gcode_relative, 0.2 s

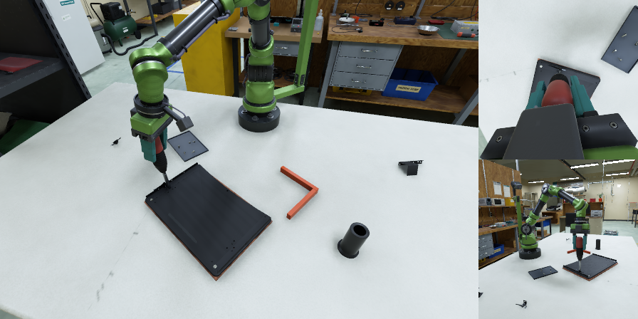R 181 -428 160, -14 -18 -97, -71 71 -3, 41. Camera 678 -441 542, -65 33 -69, 47 88 -2

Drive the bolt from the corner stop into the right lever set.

G91 G1 X0.1 Y-0.4 Z-1.0 A0.0 B0.0 C0.0 S30.8
